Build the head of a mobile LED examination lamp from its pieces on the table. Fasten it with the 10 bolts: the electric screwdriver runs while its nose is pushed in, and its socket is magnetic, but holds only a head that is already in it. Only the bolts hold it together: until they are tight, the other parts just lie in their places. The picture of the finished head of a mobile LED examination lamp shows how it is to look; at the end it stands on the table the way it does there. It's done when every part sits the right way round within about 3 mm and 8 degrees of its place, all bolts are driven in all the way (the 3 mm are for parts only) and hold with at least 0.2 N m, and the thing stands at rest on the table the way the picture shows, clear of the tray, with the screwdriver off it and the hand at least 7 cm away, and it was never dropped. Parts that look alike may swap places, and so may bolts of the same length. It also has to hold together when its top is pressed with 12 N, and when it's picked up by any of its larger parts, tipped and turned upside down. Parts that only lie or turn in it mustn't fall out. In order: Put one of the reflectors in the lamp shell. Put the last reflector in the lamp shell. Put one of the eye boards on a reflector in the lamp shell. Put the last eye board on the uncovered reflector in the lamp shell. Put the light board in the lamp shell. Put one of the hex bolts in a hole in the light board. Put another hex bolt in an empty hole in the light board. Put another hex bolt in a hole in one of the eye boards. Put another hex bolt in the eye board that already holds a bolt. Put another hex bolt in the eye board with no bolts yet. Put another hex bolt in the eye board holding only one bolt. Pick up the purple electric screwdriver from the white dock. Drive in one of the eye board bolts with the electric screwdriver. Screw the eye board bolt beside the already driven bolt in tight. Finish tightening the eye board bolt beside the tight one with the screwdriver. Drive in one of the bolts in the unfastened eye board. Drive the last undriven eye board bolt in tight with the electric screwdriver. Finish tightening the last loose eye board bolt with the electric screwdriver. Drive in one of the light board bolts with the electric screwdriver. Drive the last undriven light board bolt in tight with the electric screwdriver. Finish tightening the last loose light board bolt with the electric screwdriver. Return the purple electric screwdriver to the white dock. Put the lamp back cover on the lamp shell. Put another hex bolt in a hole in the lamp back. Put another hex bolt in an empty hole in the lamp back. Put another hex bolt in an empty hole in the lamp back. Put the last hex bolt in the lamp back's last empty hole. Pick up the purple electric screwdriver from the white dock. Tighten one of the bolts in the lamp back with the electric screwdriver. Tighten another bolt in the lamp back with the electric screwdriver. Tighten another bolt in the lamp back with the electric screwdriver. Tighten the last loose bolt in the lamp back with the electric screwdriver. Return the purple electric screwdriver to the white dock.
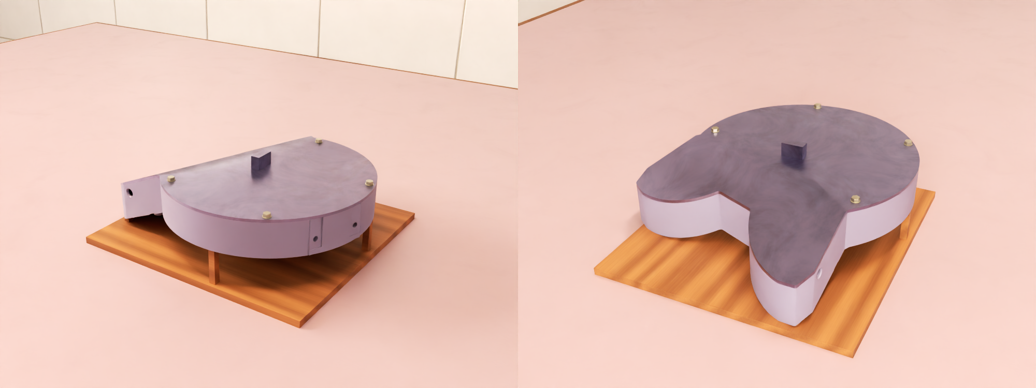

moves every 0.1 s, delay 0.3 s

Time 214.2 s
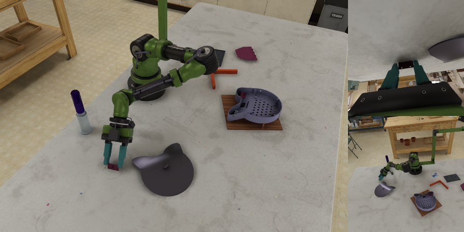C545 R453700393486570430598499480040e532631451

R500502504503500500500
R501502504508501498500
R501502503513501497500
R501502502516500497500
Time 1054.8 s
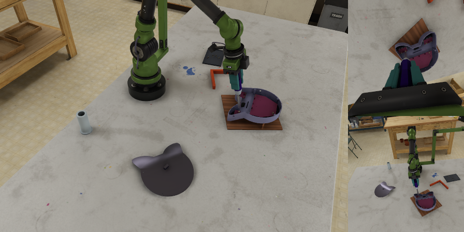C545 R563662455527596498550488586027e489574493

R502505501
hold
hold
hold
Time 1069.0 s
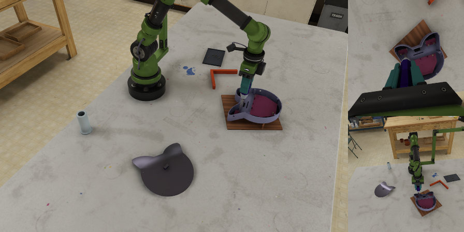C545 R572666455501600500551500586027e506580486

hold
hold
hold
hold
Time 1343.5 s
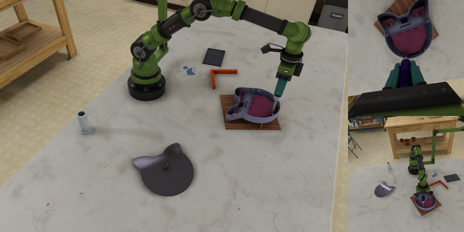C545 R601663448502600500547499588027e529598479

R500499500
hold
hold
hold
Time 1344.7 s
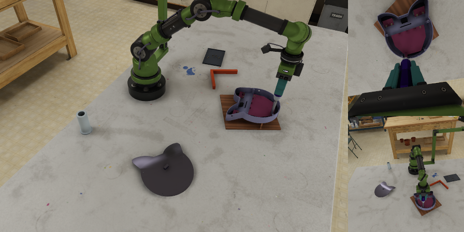C545 R601663448502600500547500588027e529598479

hold
hold
hold
hold
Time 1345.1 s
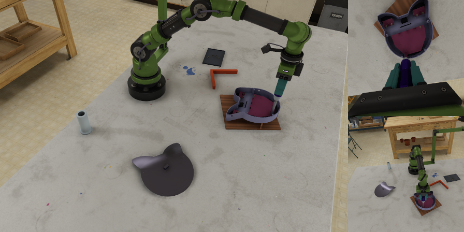C545 R601663448502600500547500588027e529598479

hold
hold
R500502501
R500504501
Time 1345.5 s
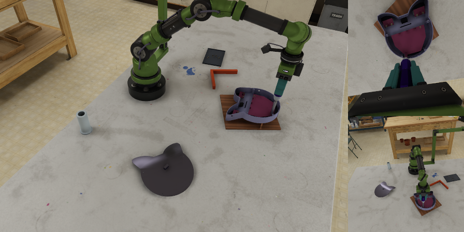C545 R601663448502600500547500588027e529598479

R500505501
hold
R500505500
hold
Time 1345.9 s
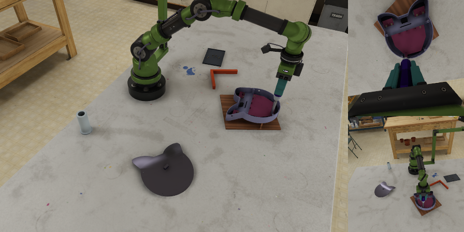C545 R601663449502600499547500588027e529598479

hold
R500505501
hold
hold
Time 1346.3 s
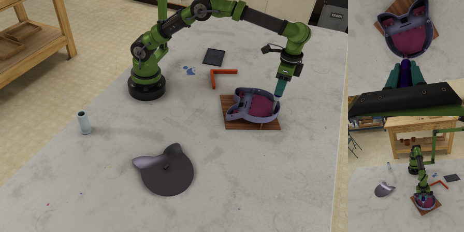C545 R601663449501600499547500588027e529598479

hold
R499505501
hold
R500505500
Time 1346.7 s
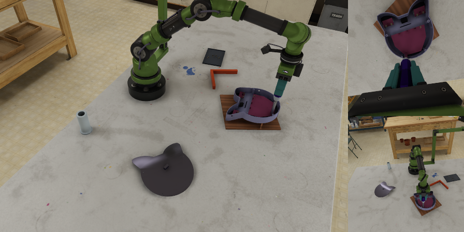C545 R601663449501600499547500588027e529598479

hold
hold
hold
hold
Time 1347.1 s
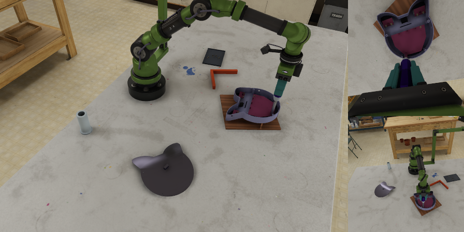C545 R601663449502600499547500588027e529598479

hold
hold
hold
hold
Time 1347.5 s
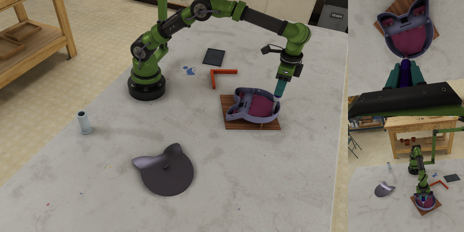C545 R601664448502600499547500588027e529598479

hold
hold
hold
hold
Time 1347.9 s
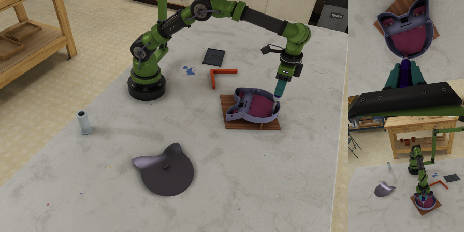C545 R601664449501600499547500588027e529598479

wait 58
R497503499501500497500
R493501498502500493500
R489501496504500490500
R487502494505500487500
R485503494505500486500
R486504495505500486500
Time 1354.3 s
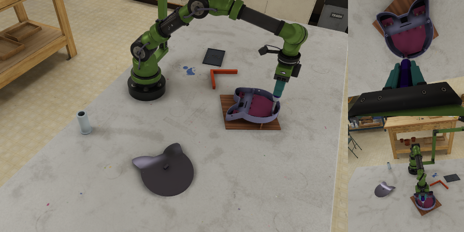C545 R600663448507600501547496588027e525595478

R486505495505500486500
R486505496505500487500
R490503497503500492500
R495499499501500498500
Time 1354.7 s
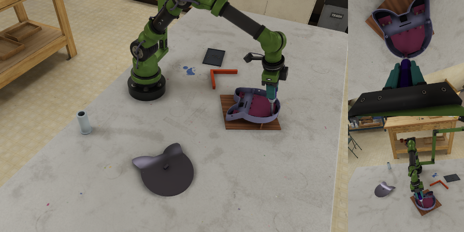C545 R594664446529595509544478587027e512586476

R497493499
R496487498
R490481497500501500500
R483477496500502500500
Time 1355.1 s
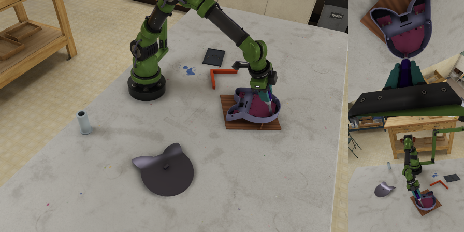C545 R589665444542590514540468586027e505583474

R473476497499505501500
R464477498499508502500
R456482500499511503500
R452488501499514503500
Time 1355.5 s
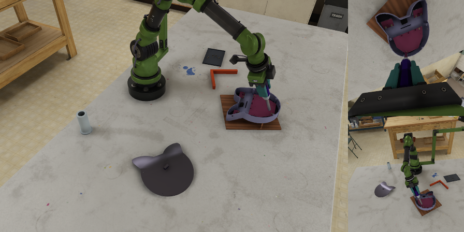C545 R585658443542590513541468585027e501580477

R451492502500515504500
R450495502500515504500
R451496501500515504500
R452495500500515504500
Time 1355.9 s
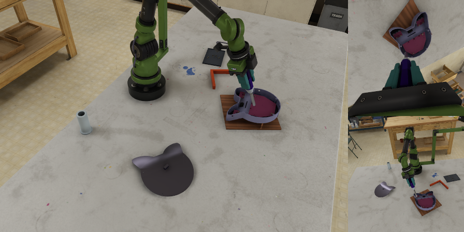C545 R570651443540591506553471579027e488574489

R452495498500515504500
R452495496500514504500
R454495493501513504500
R456496490501513504500
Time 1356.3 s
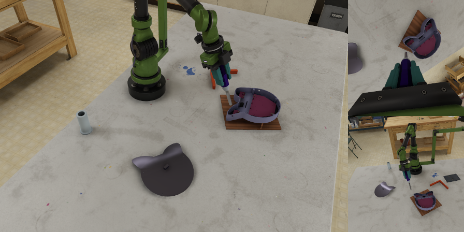C545 R546648444535593496573475563027e475572502

R455497485501512504500
R454498482501511503500
R455497481501511503500
R455496480501511503500
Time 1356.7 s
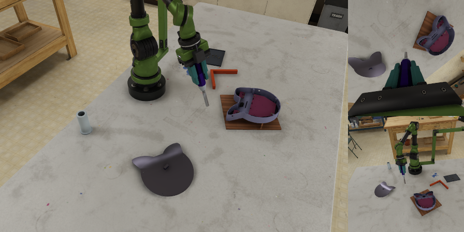C545 R525646442529595490586479547027e468573511

R455495480501511503500
R456496480501511503500
R456497482501512503500
R456496485501513503500
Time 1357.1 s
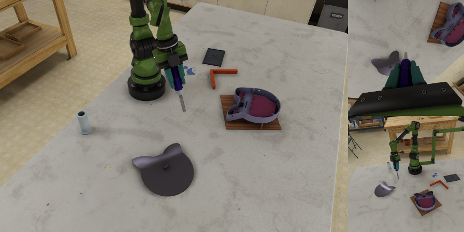C545 R505645434523596487593482531027e467573513

R455495488502514503500
R454496491502515503500
R452496495503516503500
R452495499503517503500
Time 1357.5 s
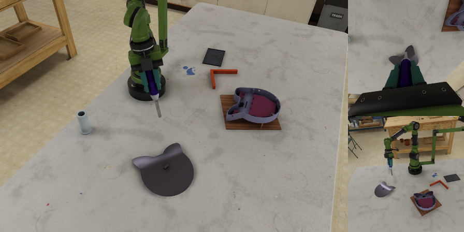C545 R486643426517598486598485513027e469573510

R453494503503517503500
R454494505503517503500
R455493507504517503500
R455493511504517502500
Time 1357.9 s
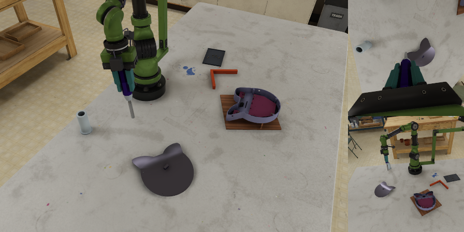C545 R465641424509599487599489488027e470572507

R454495513504517502500
R453497514504517502500
R454503515504517501500
R458511516504516501500
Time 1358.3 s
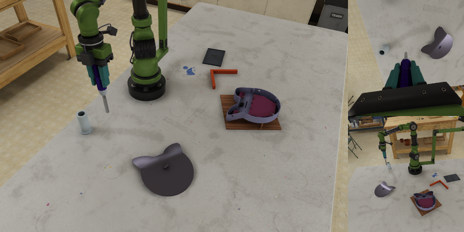C545 R445639428503600491593494463027e471572505

R470525512503512501500
R483538506502507501500
R493543503e503502479
R498540501
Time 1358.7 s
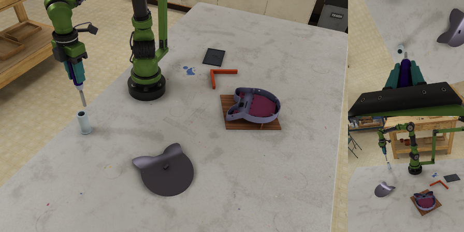C545 R425641434500600497580498440027e471572498

R500533499
R500526500
R501520499
R501516499e503503486
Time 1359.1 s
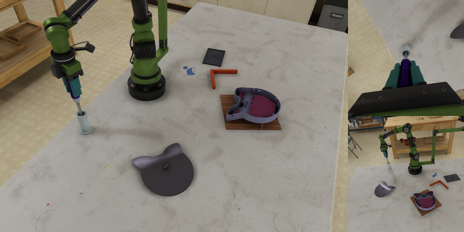C545 R420658436499600499576500435027e472573488

R500511500
R500507500
R500506501
R501505501
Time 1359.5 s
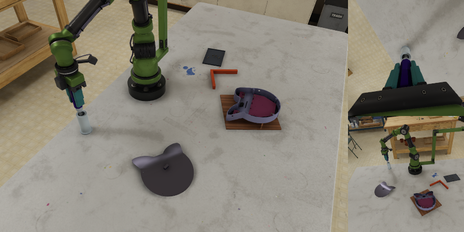C545 R420668436499600499576500435027e473575482

R500505500e503502493
R499505500
R500505500
R501505500
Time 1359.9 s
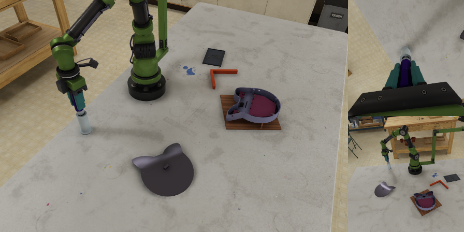C545 R420671436499600499576500435027e473575479

R500503500
hold
hold
hold
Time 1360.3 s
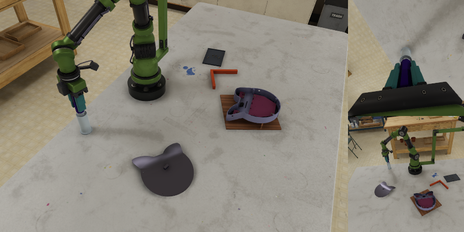C545 R420674437499600499576500435027e474576477

R500500499
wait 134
R500501499499500500528
hold
hold
hold
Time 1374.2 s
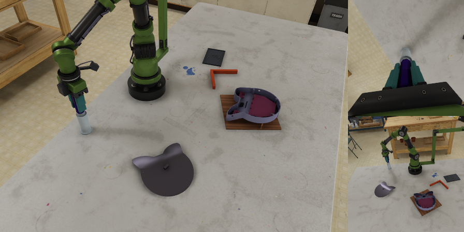C545 R420674437499600499576500435027e474576477

hold
hold
hold
hold
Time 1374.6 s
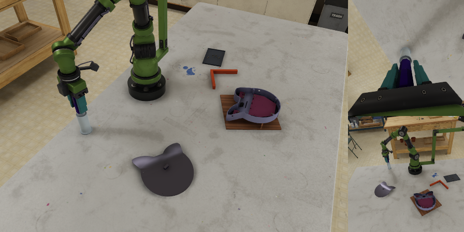C545 R420674436499600499576500435047e474576477

R500496500
R500489501
R500481500
R500474500
R501467500
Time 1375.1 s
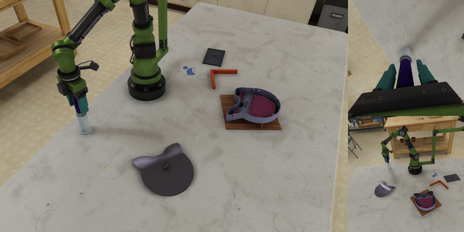C545 R420673436499600499576500435055e474576477

R505460498
R514465492501501499464
R528478483
R538493477502501499500
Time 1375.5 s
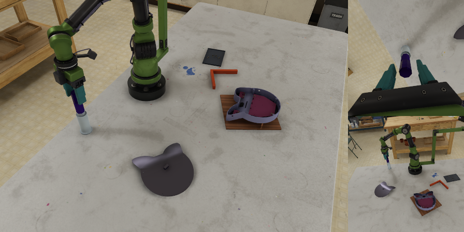C545 R421660436499600498576500435055e473574486

R542505474
R542512474
R542513475
R541513474500500500500
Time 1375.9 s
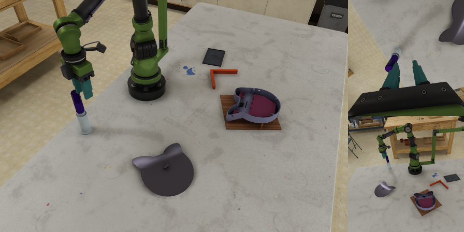C545 R433652428500600500575500434028e473573492

R541512473500501500500
R541511473
R543511473501501500500
R543512473e525512475
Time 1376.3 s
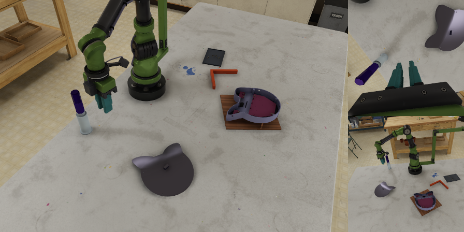C545 R451658417500600501575501434019e478574485

R543512474501500500500
R542512474502500500500
R541512474503501501500
R539512474504501502500
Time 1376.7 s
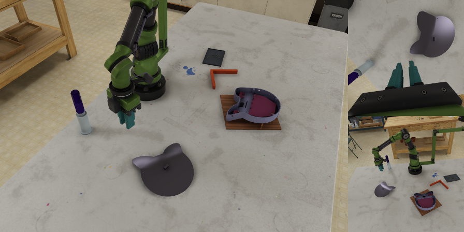C545 R468663406499600503574502433019e488578475

R539513475504500502500
R534518479503500502500
R527525485503500502500
R517529491502500502500
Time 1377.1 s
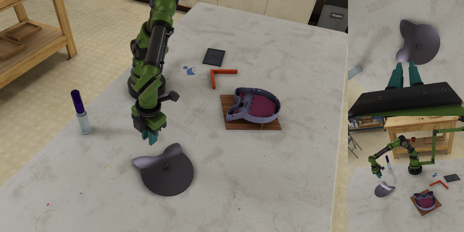C545 R488668393497600509573508433019e498586463

R507529497
R501526501
R499520502
R498513501
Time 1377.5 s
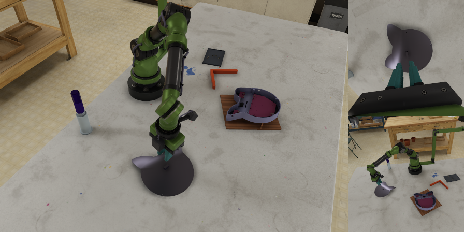C545 R498680387494599513573513433019e506596453

hold
hold
hold
hold
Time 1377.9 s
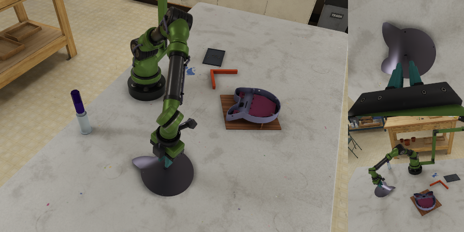C545 R498687388494599512573513433019e507599452

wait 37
R501505501
R502513504501500500500
R502519506
R501521506
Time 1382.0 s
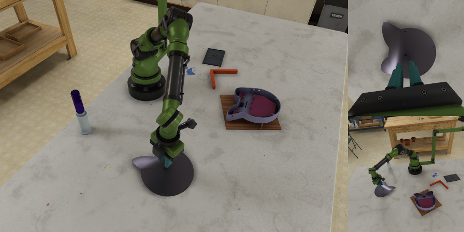C545 R498687388494599512573513433019e507599452

R500519504
R500515502
R499510501
R499506501
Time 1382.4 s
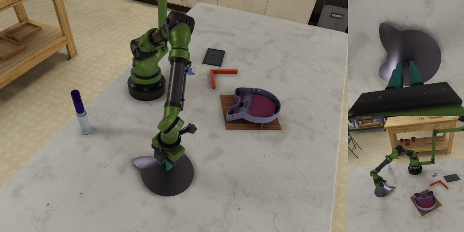C545 R499696390494599513573514433019e508601450

R500504500
R500503500
R500503500
hold
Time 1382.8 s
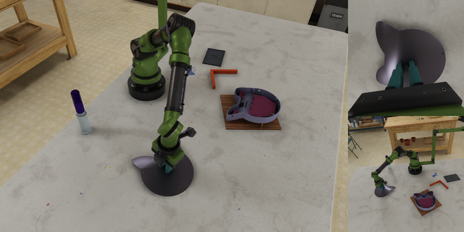C545 R498700391494599513573514433019e509602449

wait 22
R500501500
R501499500
hold
hold
R500499500500500500487
hold
hold
hold
hold
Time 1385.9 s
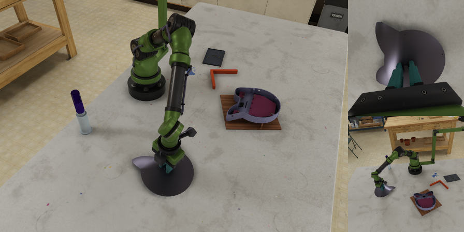C545 R499699391494599513573513433019e509603449

hold
hold
R500500500500500500497
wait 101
R500499500
R500491500
R500481500
R504472503499499500500
